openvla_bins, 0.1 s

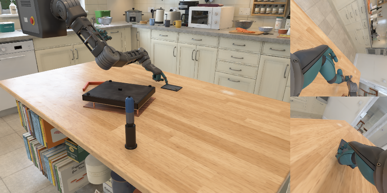R 82 -84 1567, 10 94 33, 82 11 -56, 0, tips 33 78 95, 28 112 120, 6 40 64, -10 38 59. L -279 -476 1846, 70 26 -66, -51 -46 -72, 17, tips 17 -25 106, 17 -69 107, 6 -44 74, -10 -40 66. Base. Camera 521, -1 -92 -38

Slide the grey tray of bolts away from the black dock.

125 128 131 128 124 126 0 128 128 128 128 128 128 128 128 128 128 128 128 128 128 128 128 128 128 44 128 128 128 128 128 128 128 128 128 128 128 128 128 128 128
